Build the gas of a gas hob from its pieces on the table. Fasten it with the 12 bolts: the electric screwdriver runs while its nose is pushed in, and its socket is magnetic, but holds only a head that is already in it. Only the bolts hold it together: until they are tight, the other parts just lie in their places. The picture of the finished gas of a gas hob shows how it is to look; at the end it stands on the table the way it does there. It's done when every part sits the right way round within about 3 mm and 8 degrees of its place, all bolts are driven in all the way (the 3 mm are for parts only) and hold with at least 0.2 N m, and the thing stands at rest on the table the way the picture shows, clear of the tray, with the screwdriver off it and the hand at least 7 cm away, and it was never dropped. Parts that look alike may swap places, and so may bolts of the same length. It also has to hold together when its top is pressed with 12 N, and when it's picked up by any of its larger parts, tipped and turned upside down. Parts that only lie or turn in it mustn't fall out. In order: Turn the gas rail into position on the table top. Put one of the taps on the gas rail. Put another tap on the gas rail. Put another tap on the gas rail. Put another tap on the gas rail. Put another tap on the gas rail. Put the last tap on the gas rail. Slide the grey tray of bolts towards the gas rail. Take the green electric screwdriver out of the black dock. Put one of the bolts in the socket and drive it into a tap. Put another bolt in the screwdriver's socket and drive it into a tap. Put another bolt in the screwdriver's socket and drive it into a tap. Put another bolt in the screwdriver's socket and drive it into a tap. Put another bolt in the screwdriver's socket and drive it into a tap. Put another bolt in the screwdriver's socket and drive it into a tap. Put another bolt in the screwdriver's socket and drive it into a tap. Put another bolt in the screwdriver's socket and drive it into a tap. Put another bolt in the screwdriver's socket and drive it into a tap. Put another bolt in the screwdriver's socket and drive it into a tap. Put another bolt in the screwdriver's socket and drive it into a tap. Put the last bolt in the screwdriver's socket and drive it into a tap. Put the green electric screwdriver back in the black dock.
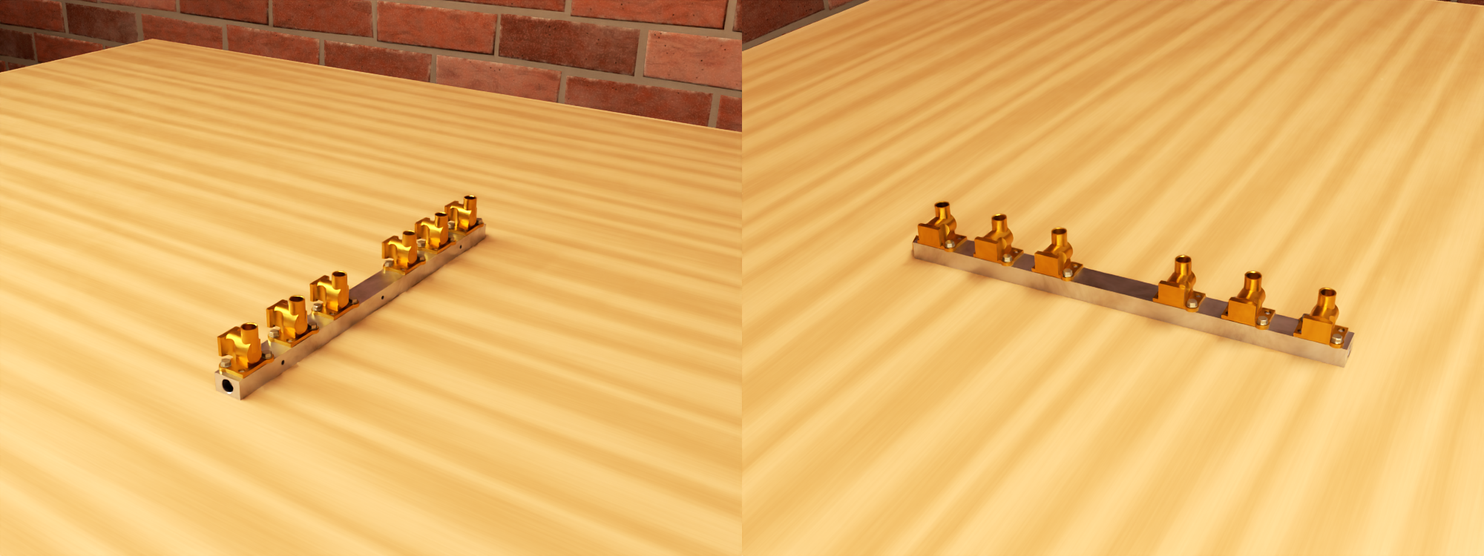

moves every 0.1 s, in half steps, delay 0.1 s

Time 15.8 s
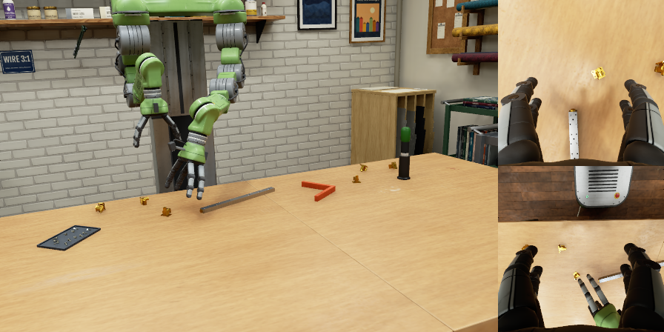C515 R417568625500600500593500537126t518426647i518574647m482574647r482426647e388533691 L447600576472593476440502580126t518574647i518426647m482426647r482574647e475531667

L535496514517494483500
L529498514514494486500e498488484
L522496511511496489500
L514496508505498493500
hold
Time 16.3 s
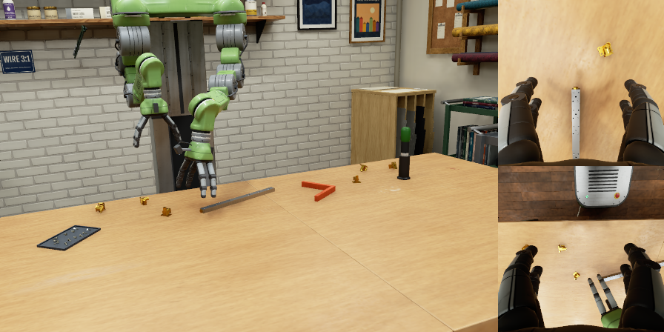C515 R417568625500600500593500537126t518426647i518574647m482574647r482426647e388533690 L455600579484598488437500577126t518574647i518426647m482426647r482574647e475528663

L502500505501500498500
hold
hold
hold
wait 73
L506500507t500496500i500503500m500503500r500497500
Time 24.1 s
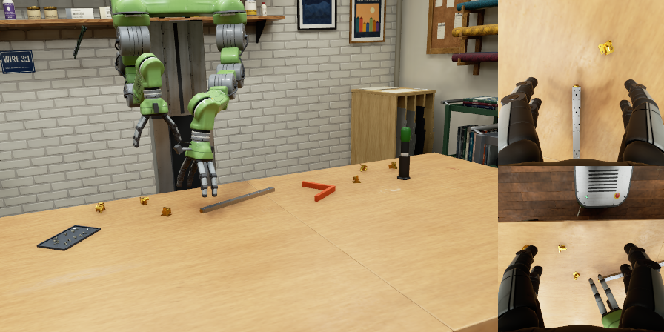C515 R417568625500600500593500537126t518426647i518574647m482574647r482426647e388533690 L455600579485598488436500577126t518574647i518426647m482426647r482574647e475527662

L518502514503500499500t500494502i500509503m500509503r500491503
L538508528504500495500t500489504i500517505m500517505r500483505
L558514544506500491500t500483504i500527505m500527505r500473505
R501498503 L568520557508498490500i500521503m500521503r500479503
L575522562508498490500t500487501i500519501m500519501r500481501
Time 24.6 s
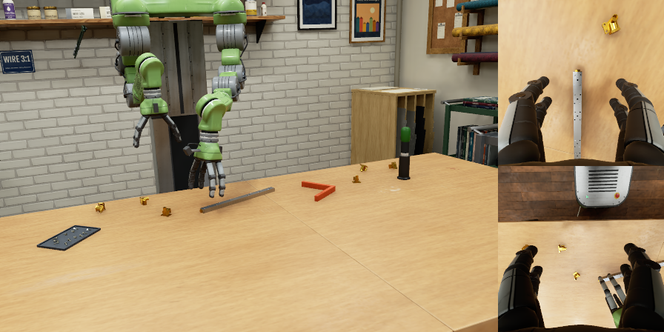C515 R417568625500600500593500537126t518426647i518574647m482574647r482426647e388533690 L467603588490599492436500577089t518556651i518451652m482451652r482549652e479531669

L575522562508500490500t500495499i500508499m500508499r500492499
L575520560510500491500t500491498i500511498m500511498r500489498
L571520549510498491500t500494497i500506497m500506497r500494497
L559524541508498490500t500486497i500514495m500514495r500486495
L540528529t500475494i500523491m500523491r500477491
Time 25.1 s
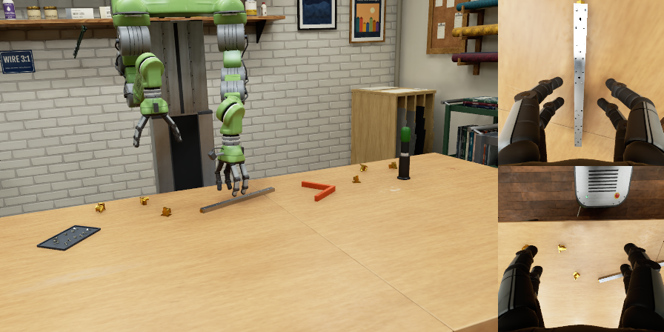C515 R417568625500600500593500537126t518426647i518574647m482574647r482426647e388533690 L484608601497600498435500576064t518544649i518465650m482465650r482535650e483535677

L520536514t500474494i500525491m500525491r500475491
L506538507501500498500t500476493i500524491m500524491r500476491
L499528502t500505502i500488504m500488504r500512504
L497516501
L499510504i500477507m500476507r500523507
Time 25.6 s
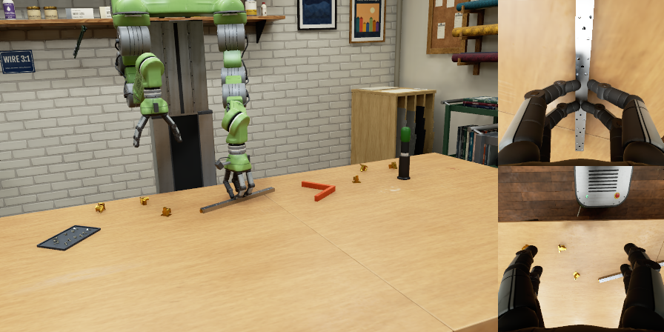C515 R417568625500600500593500537126t518426647i518574647m482574647r482426647e388533690 L488615603500600499435500576016t518520644i518488642m482488641r482511641e485537678

Lt500498501i500499502m500499502r500507505
Lt500496500i500504500m500504500
Lt500495500m500505500
Lt500495500i500504500m500504500
Lt500499500i500501500m500501500r500509505
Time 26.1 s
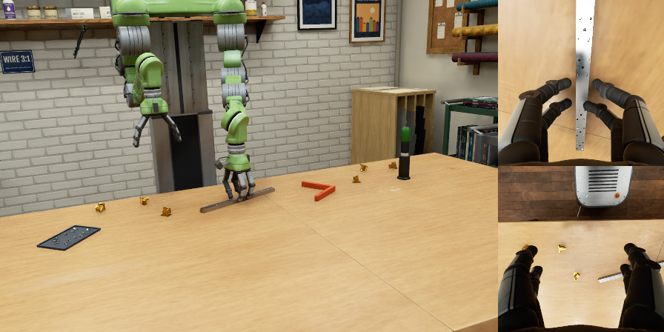C515 R417568625500600500593500537126t518426647i518574647m482574647r482426647e388533690 L488615603500600500435500576029t518523646i518478647m482477647r482512641e484537678

Lt500495499i500508498m500509498r500502504
Lt500489496i500517494m500517494r500493500
Lt500483493i500525489m500525489r500484495
Lt500487495i500519492m500519492r500486496
L500514506t500508504i500490504m500491504r500512506
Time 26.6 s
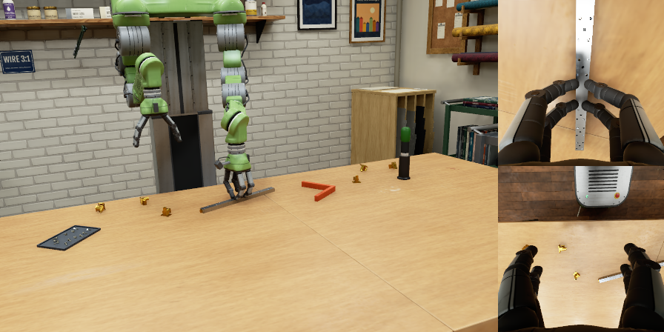C515 R417568625500600500593500537126t518426647i518574647m482574647r482426647e388533690 L488615603500600500435500576006t518511643i518489643m482489643r482509641e484537678

Lt500505503i500498502m500499502r500504504
Lt500498500i500508498m500508498r500495500
Lt500494498i500516493m500516493r500490497
Li500513494m500513494
Lt500495498r500491497
Lt500494498i500512495m500512495r500490497
Lt500493497i500513494m500514494r500489496
Li500515493m500515493r500488495
Lt500492496i500516492m500516492r500486494
hold
Lt500499499i500507496m500507496r500495498
Lt500511502i500491501m500491501r500510503
Lt500518503i500481502m500481502r500520504
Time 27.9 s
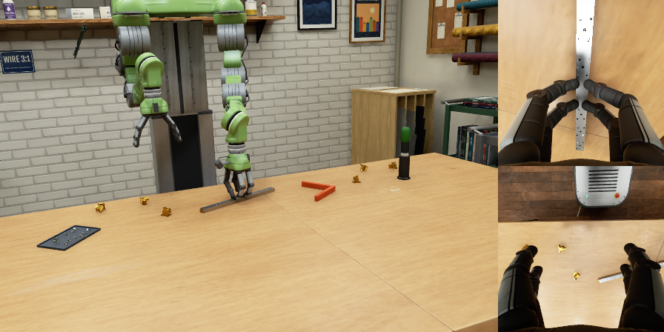C515 R417568625500600500593500537126t518426647i518574647m482574647r482426647e388533690 L488615603500600499435501576005t518511644i518490644m482490644r482509642e484537678

Lt500521504i500479503m500479503r500523505
Lt500517503r500526506
Lt500505501i500494501m500494501r500530507
Lt500499499m500499500r500532507
L496508511t500498499r500535507
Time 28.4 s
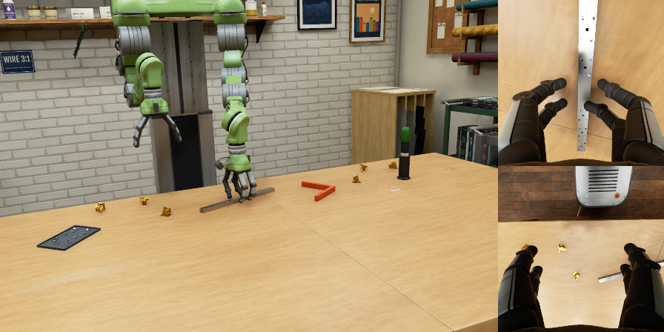C515 R417568624500600500593500537126t518426647i518574647m482574647r482426647e388533690 L488615602500600500435501576047t518533647i518470646m482470646r482514641e485537678

L496496509r500532506
L498464499t500499500r500500501
L499446504r500486499
L500438506r500483498
L500436504
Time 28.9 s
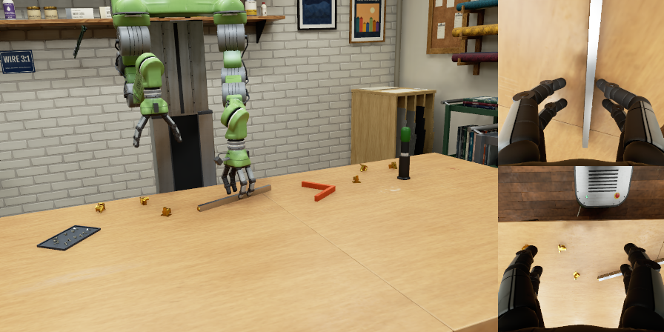C515 R417568624500600500593500537126t518426647i518574647m482574647r482426647e388533690 L488610603500600500435500576045t518530646i518469647m482470646r482541648e484536680

L501442503
L500456500r500498500e500488496
L500470500
L500484500
hold
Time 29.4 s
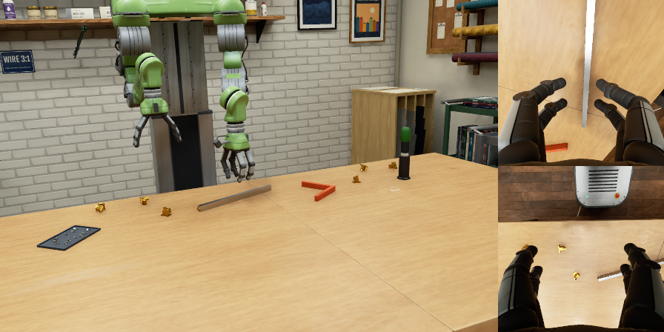C515 R417568625500600500593500537126t518426647i518574647m482574647r482426647e388533690 L488597604500600499435500576044t518530646i518469647m482470646r482530646e484532681

hold
hold
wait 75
L497510501
L496526500
L496542499
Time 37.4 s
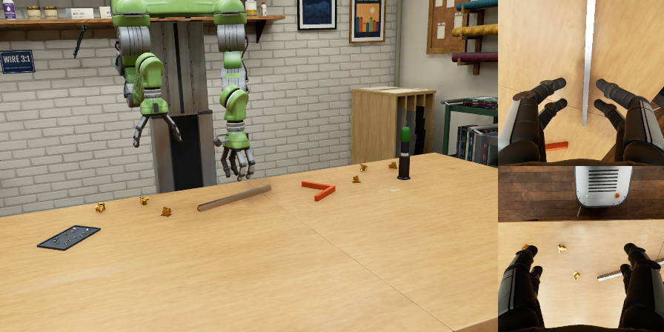C515 R417568625500600500593500537126t518426647i518574647m482574647r482426647e388533690 L487598603500600500435500576044t518530646i518469647m482470646r482530646e484533680

L499550497
L498548499
L497538501
L499532504
L499528504
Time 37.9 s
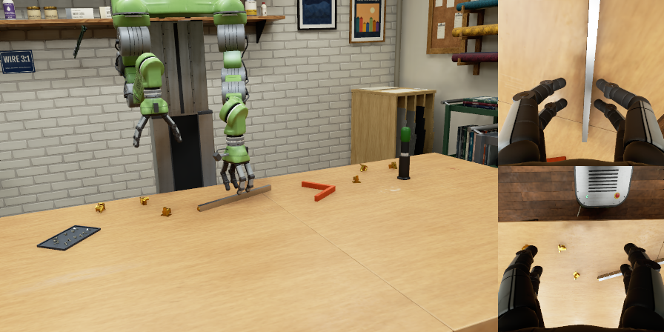C515 R417568625500600500593500537126t518426647i518574647m482574647r482426647e388533690 L487609603500600500435500576044t518530646i518469647m482470646r482530646e484536679

L499526502
L503520499
L505510498
L507498494500500500500
L507492494
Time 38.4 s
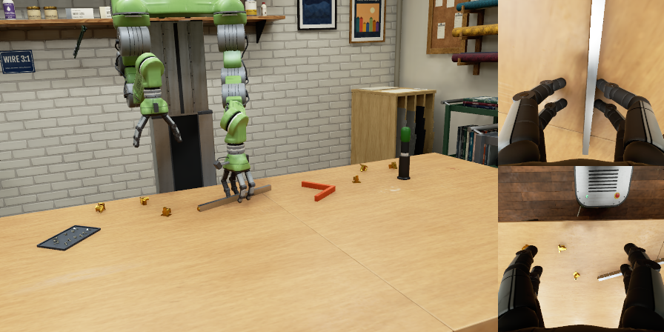C515 R417568625500600500593500537126t518426647i518574647m482574647r482426647e388533690 L487615602500600500435500576044t518530646i518469647m482470646r482530646e484537678

L505490493
L505490493
L507490494
L509492495
L509494493
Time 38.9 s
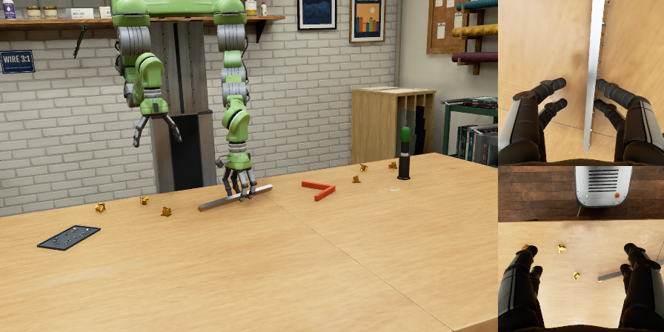C515 R417568625500600500593500537126t518426647i518574647m482574647r482426647e388533690 L489613600500600500435500576045t518530646i518469647m482470646r482530647e485536676

L508496490
L507496492
L507494494
L506488496
L502480501
